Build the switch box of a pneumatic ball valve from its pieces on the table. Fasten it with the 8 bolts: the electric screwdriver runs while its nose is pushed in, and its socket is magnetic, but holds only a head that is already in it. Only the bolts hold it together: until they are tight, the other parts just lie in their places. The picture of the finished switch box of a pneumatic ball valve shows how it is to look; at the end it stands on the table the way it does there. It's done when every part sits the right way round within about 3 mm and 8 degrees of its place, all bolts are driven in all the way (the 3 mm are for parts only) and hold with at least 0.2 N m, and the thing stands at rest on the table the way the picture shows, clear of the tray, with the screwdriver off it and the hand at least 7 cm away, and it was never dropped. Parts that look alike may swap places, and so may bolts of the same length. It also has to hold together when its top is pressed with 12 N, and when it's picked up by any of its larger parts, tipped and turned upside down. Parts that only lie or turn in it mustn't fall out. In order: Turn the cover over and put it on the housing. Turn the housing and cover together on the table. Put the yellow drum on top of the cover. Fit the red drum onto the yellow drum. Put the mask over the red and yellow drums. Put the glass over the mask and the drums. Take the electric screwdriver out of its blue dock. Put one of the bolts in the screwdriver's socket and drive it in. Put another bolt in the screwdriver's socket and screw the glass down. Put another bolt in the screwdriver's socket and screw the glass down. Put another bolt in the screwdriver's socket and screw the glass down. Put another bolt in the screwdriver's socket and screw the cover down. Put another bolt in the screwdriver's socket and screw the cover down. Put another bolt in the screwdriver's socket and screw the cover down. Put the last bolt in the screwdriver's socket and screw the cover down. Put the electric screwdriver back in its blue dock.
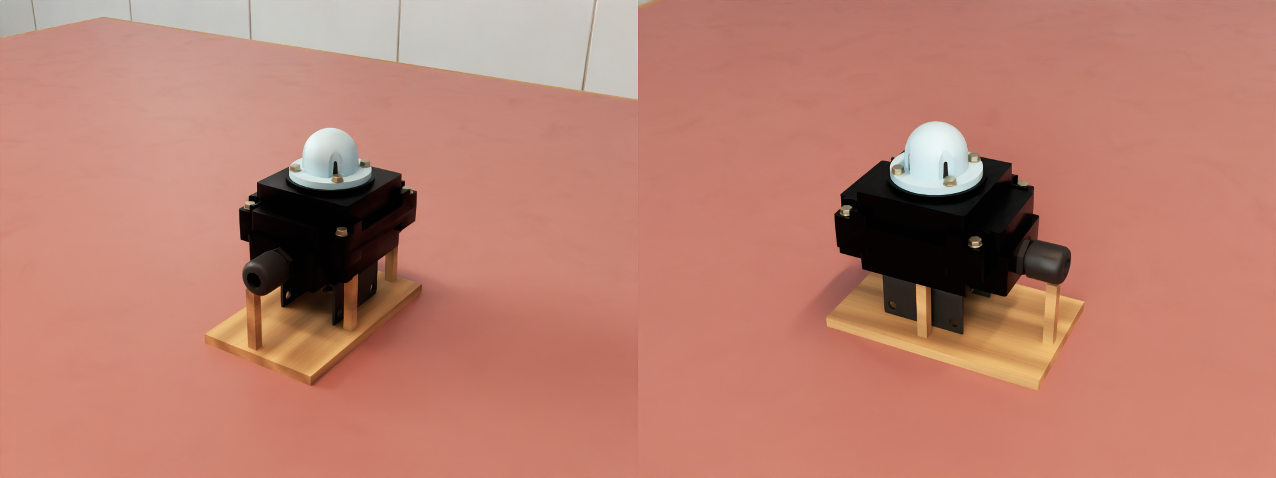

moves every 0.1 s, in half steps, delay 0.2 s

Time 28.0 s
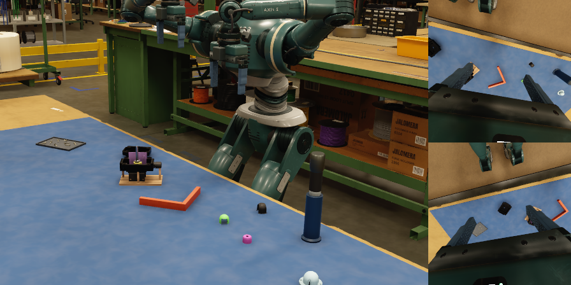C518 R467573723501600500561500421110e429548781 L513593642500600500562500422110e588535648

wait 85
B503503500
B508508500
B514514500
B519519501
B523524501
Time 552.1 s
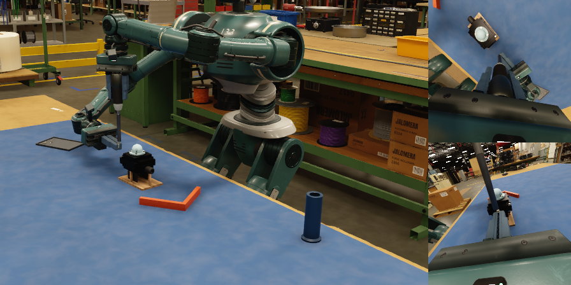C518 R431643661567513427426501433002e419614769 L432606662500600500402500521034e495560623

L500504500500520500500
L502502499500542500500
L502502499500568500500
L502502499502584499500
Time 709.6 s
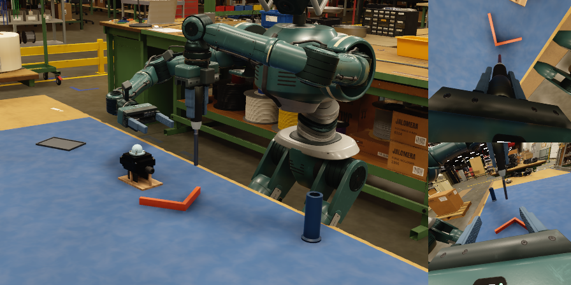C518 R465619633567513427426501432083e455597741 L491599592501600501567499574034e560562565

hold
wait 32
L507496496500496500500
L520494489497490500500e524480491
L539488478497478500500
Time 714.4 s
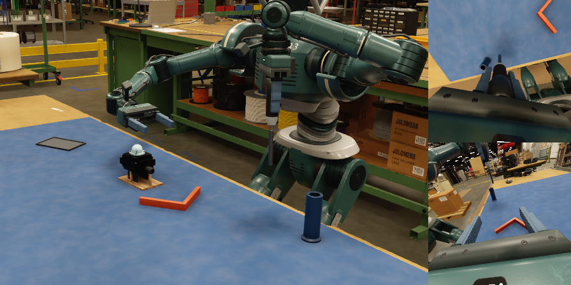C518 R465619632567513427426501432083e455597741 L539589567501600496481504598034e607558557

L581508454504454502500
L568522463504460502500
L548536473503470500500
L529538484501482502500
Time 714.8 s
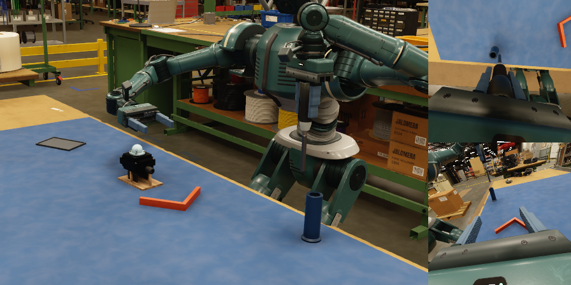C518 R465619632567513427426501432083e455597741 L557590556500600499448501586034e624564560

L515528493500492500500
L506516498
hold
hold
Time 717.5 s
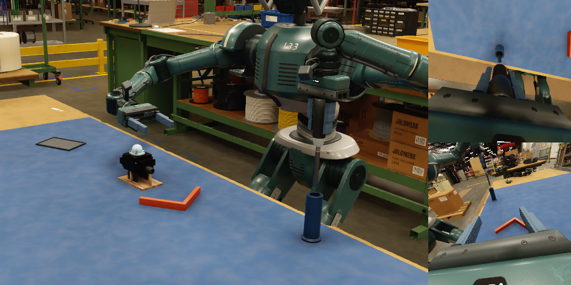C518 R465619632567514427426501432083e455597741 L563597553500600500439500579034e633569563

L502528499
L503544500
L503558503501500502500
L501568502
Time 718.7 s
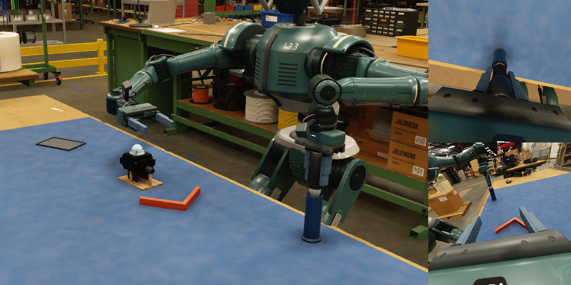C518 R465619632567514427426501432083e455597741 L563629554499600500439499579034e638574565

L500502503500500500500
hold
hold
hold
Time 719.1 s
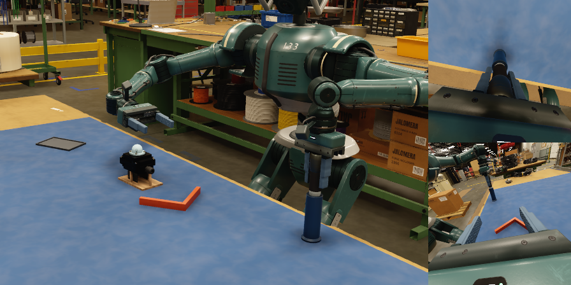C518 R465619632567514427426501432083e455597741 L563630553499600500438500579034e638574565

hold
L500504503502500499526
hold
L500502500
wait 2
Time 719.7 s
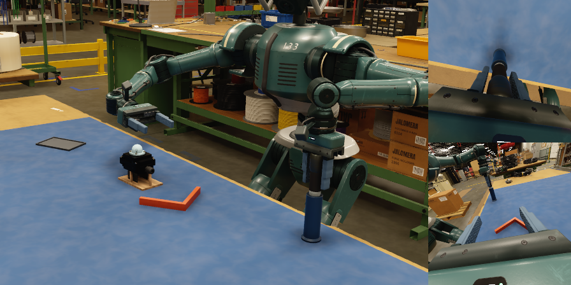C518 R465619632567513427426501432083e456597741 L563630554500600500438500579050e637574565

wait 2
L498490501
L500476503
L501454502
L503434497
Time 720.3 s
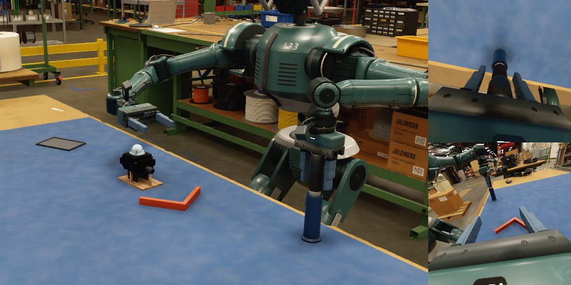C518 R465619632567513427426501432083e455597741 L563629554500600500438500579060e637574565

L502420496
L500410497
L500412500
L501416502
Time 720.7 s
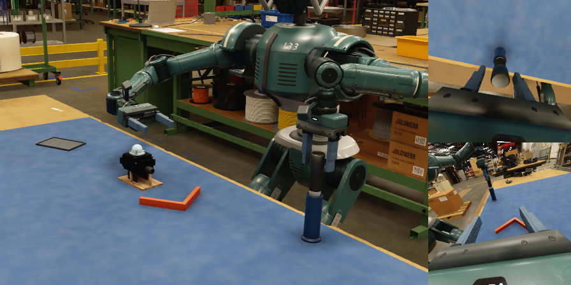C518 R465619632567513427426501432083e455597741 L563616553499600500438500579060e637573565

L501438502
L500458500
L500480500
hold
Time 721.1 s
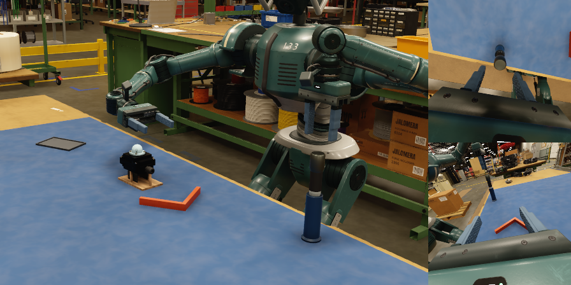C518 R465619632567513427426501432083e455597741 L563599553500600500439500579060e634570563

hold
hold
hold
hold
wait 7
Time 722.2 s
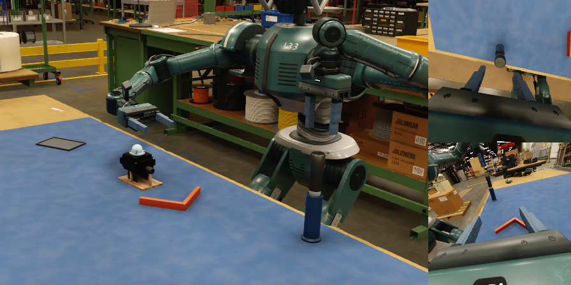C518 R465619632567513427426501432083e455597741 L563597553500600500439500579060e633570563

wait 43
R498496501
R498486504
R493470514
R483454530
R472448551
R462456573
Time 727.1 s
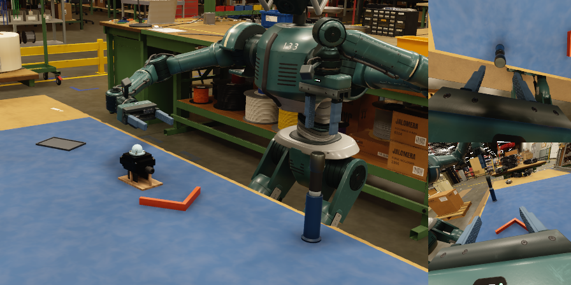C518 R465616634567514427426501432083e455596742 L563597553500600500439500579060e633570563

R453470585
R450480590
R448490592
R447496596e516480539
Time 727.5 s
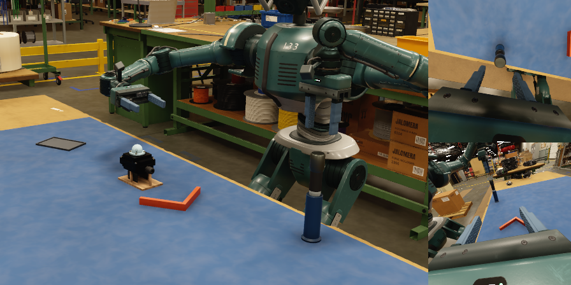C518 R457607648567514427426501433083e458591752 L563597554500600500439500579060e633570563

R445498597
R447500590
R457502574
R472502554
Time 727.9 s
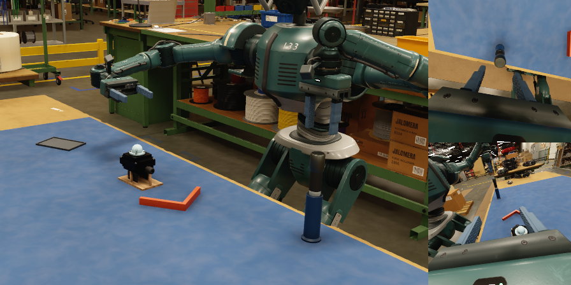C518 R446605668567514427426501433083e461587761 L563597554500600500439500579060e633570563

R487500531
R495500512
hold
hold
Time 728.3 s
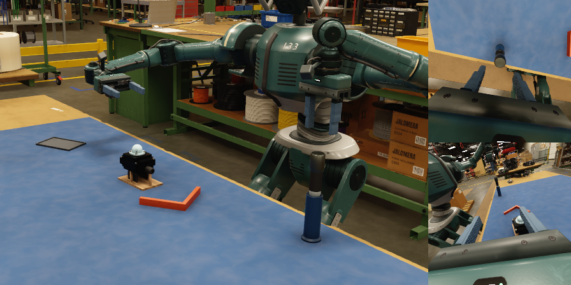C518 R439605680567513427426500432083e463586764 L563597554500600500439500579060e633570563

hold
hold
hold
hold
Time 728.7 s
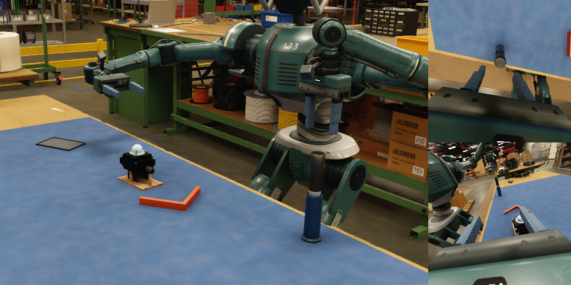C518 R439605680567513427426501432083e463586763 L563597553500600500439500579060e633570563

hold
hold
hold
hold
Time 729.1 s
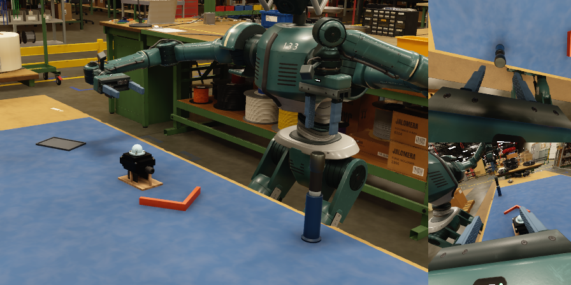C518 R439605680567513427426501432083e463586763 L563597553500600500439500579060e633570563

done
